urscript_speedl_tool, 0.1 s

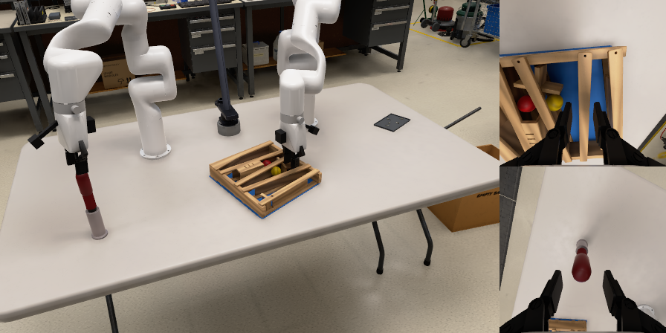R -493 571 956, -11 99 -9, -65 0 76, 58. L 115 731 1198, 1 100 0, 52 -1 -85, 31. Camera 833, -2 53 85, 100 4 0

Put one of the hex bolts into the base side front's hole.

speedl(in_tool([0.000, 0.000, 0.000, 0.00, 0.00, 0.00]), a=5) # right
rq_move(89) # right
speedl(in_tool([0.001, 0.005, -0.041, 0.00, 0.00, 0.00]), a=5) # left
rq_move(166) # left
